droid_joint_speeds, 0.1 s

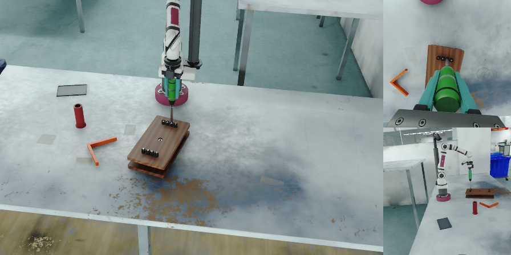R joints -8 7 111 -20 72 -2, 325 47 233, 1 0 -100, 17 99 0, 34. Camera 1758 244 1191, -79 -6 -62, -11 99 4

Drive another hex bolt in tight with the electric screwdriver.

[0.00, 0.01, -0.07, -0.03, 0.08, -0.03, 1.00]
